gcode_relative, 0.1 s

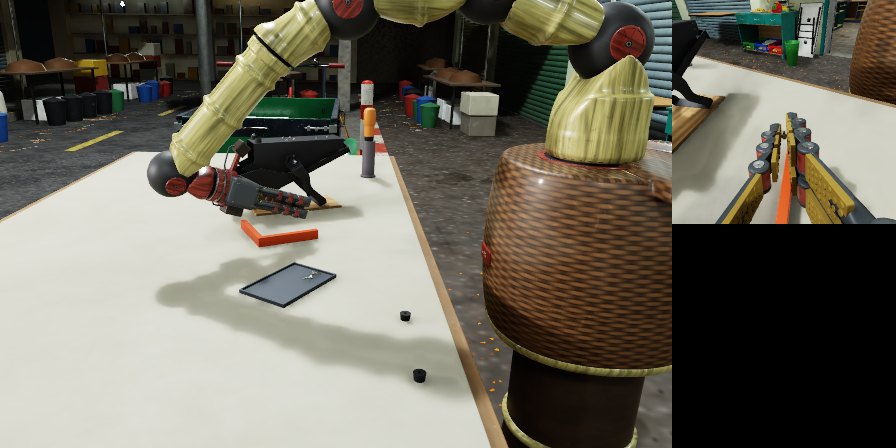R 566 -125 76, -76 -55 -36, -59 81 0, 6. Base. Camera 461 969 400, 2 -95 -31, -100 -3 1

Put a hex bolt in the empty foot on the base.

G91 G1 X3.2 Y-5.9 Z15.3 A3.1 B-4.2 C-0.2 S0.0
